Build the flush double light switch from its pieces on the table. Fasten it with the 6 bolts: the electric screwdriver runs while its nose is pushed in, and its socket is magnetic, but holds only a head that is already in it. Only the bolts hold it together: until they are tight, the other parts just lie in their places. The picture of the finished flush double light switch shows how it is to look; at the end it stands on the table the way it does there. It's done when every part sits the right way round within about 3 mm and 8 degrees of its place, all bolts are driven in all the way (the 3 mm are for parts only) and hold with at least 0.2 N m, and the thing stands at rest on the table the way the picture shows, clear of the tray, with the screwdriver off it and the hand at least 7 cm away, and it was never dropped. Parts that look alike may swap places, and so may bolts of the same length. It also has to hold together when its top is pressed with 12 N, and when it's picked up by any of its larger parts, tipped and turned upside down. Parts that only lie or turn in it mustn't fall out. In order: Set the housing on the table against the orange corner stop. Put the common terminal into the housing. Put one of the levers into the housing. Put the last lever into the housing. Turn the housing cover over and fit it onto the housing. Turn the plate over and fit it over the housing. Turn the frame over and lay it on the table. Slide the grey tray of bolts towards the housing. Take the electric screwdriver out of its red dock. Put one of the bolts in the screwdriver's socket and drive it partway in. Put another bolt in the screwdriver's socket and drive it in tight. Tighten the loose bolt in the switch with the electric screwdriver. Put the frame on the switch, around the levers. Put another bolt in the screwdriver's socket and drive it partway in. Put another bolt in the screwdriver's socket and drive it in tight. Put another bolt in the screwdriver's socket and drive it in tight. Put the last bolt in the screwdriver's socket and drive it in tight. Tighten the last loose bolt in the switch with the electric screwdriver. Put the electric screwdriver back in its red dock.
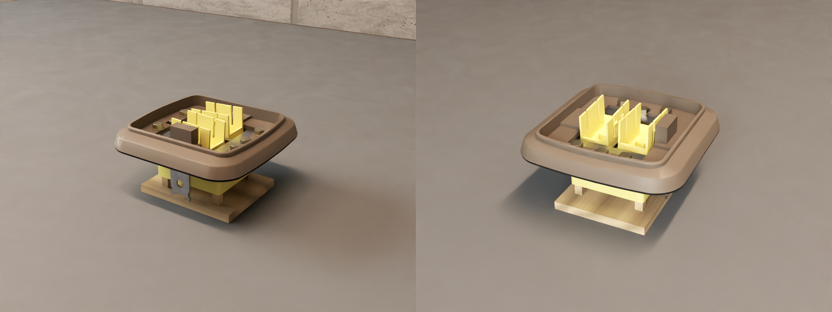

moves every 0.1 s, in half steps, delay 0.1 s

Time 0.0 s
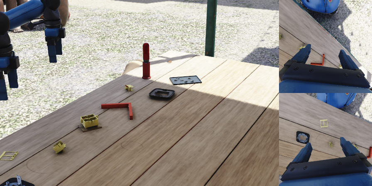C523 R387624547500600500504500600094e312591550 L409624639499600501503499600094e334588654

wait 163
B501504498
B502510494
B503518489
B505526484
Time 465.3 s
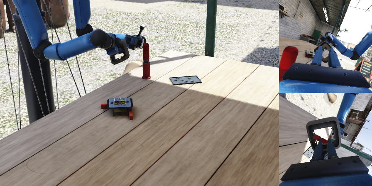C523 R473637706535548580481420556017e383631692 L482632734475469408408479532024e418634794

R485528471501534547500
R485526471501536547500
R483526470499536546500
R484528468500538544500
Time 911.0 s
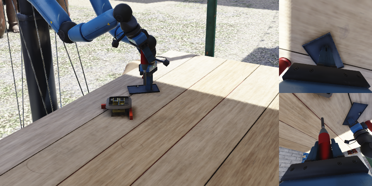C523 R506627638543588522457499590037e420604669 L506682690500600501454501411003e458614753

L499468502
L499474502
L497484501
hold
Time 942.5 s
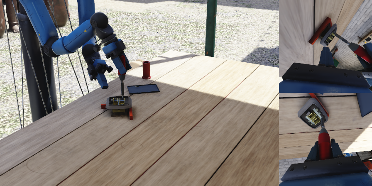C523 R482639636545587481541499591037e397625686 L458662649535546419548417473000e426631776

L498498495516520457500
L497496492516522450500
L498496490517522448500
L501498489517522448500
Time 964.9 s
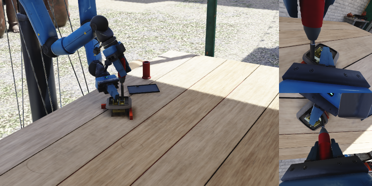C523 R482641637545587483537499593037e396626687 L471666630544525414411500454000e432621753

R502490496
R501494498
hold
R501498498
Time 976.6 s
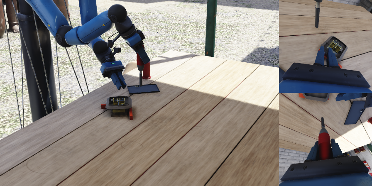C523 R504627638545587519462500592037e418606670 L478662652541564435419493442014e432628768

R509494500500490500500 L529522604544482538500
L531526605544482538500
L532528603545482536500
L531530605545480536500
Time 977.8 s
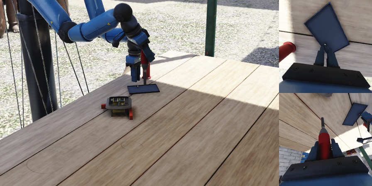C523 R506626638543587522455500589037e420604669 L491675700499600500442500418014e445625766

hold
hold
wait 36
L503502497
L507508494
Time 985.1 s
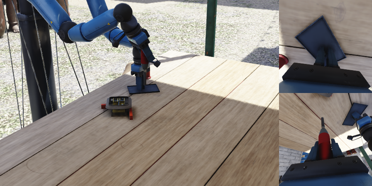C523 R506626638543587522455500589037e420604669 L497683692499600500443500418013e451619758

L497498503
L493498506
L490498508
L485500509
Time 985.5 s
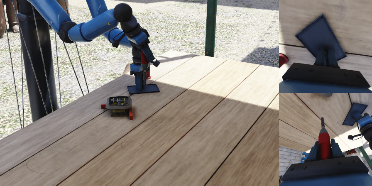C523 R506626638543587522455500589037e420604669 L496683693499600500443500418013e451620759

L484500510
L484500510
L487500509
L490500507
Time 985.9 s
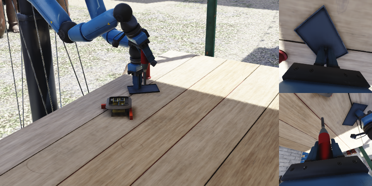C523 R506626638543587522455500589037e420604669 L493683695499600500443500418013e448622761

L493500506
hold
hold
L499500502502500501487
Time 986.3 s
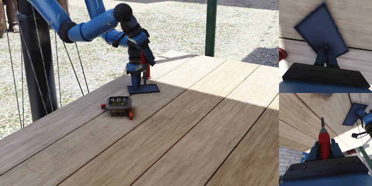C523 R506626638543587522455500589037e420604669 L491683696499600500443500418013e447623763

hold
hold
hold
L500498500
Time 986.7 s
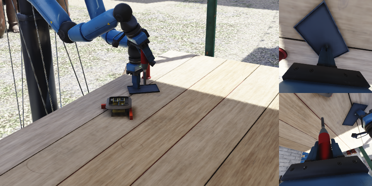C523 R506626638543587522455500589037e420604669 L491683696499600501442500418003e447623762

L500494500
L502488501
L501478503
L499468502
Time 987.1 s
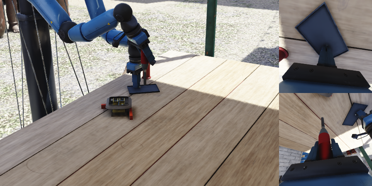C523 R506626638543587522455500589037e420604669 L492680696499600501443500418003e447623762

L498470499
L498478499
L498488499
hold
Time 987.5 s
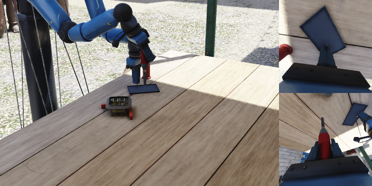C523 R506626638543587522455500589037e420604669 L491676696499600501443500418003e447623762

hold
hold
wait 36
L500498500498500499500
L501498498497494501500
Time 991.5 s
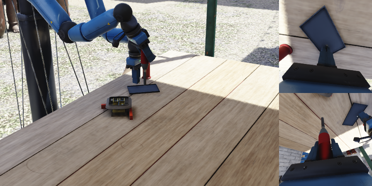C523 R506626638543587522455500589037e420604669 L491676696499600501443500418003e447623762

L500500496494486504500
L499498488490476507500
L499498484486464511500
L499496478484454515500
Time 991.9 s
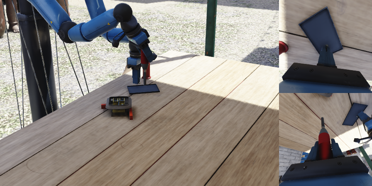C523 R506626638543587522455500589037e420604669 L491675693495600493459491409003e448623763

L498496475483450518500
L499496473482448520500
L501498474485448522500
L502496477486448525500
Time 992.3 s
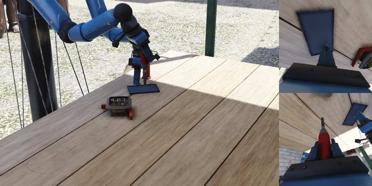C523 R506626638543587522455500589037e420604669 L492675687486596477500477403003e450622764

L500494476486450525500
L499494478490450526500
L499494478491450529500
L499494478490452531500
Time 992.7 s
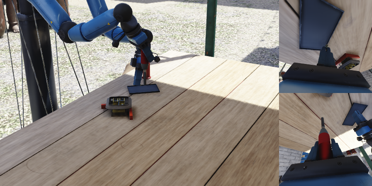C523 R506626638543587522455500589037e420604669 L492674682480591464537473411003e451622765

L499496478492452532500
L499496478494454532500
L499494478493454534500
L498494479494454537500
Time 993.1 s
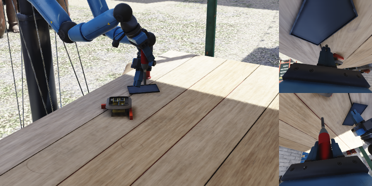C523 R506626638543587522455500589037e420604669 L492673676473581448575484436003e453622766

L500494480496456538500
L503494479496456538500
L501494478498458539500
L500494480499458539500
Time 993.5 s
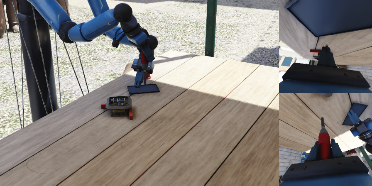C523 R506626638543587522455500589037e420604669 L492672672470573438592505462003e454622766

L503492479499458541500
L502492481498460543500
L502492481498462543500
L504494482500462544500
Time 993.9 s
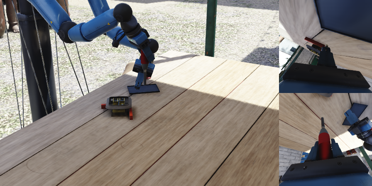C523 R506626638543587522455500589037e420604669 L492671668470562428593536492003e455622766

L504494482500462544500
L504494482500464544500
L502494481500466544500
L502494481501466547500
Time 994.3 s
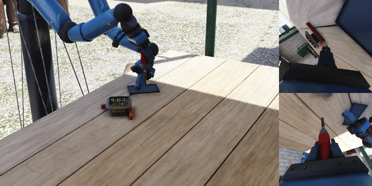C523 R506626638543587522455500589037e420604669 L493670663472552420574565516003e455622766

L504494482501466547500
L504494482500466548500
L504494482500466548500
L503494484500468548500
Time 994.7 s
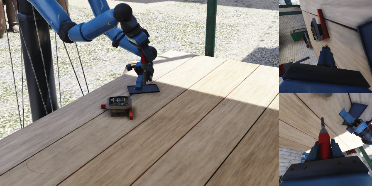C523 R506626638543587522455500589037e420604669 L494669659476543413539586532003e455622766

L503494484498470547500
L503494484498470547500
L505494485499472546500
L503498493499484526500
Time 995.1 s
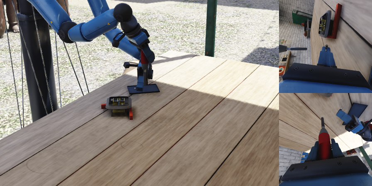C523 R506626638543587522455500589037e420604669 L495668655484534407492593536003e453622765

hold
L499500502500500500500
hold
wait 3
L499496497500496509500
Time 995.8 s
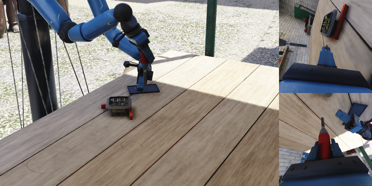C523 R506626638543587522455500589037e420604669 L496668654485533407488593535003e453622765

L500494491498484528500
L502494486497474545500
L503496484499472550500
L503496484496472551500
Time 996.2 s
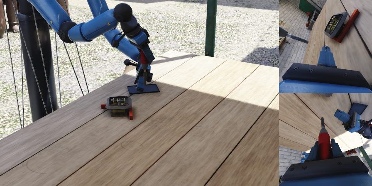C523 R506626638543587522455500589037e420604669 L496667652490529405461587531003e453622765

L505496485496472551500
L507498485496472551500
L505496485496472551500
L505496485494472550500
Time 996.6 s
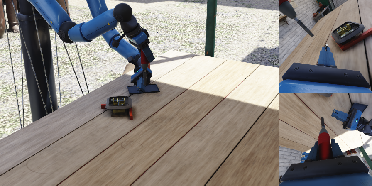C523 R506626638543587522455500589037e420604669 L498666648501525403422560514003e451622763

L504496486494474552500
L504498486494474552500
L505498485493474549500
L505496485492476547500
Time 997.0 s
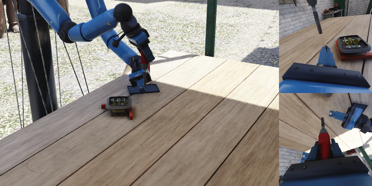C523 R506626638543587522455500589037e420604669 L499666645510523403405530497003e449622762

L507496481494478541500
L506496477496484529500
L504494473497490516500
L503494475500496509500
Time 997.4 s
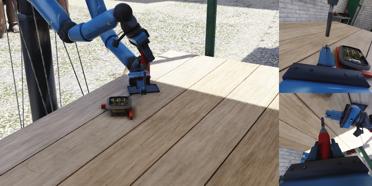C523 R506626638543587522455500589037e420604669 L500665639519522404402501481003e449619757

L503494479
L502498486500500500500
L501498494
hold
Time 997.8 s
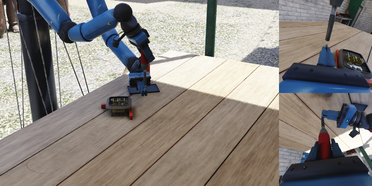C523 R506626638543587522455500589037e420604669 L501665636519522404402500481003e451617753

hold
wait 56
R499500502
R499504502
R497508501
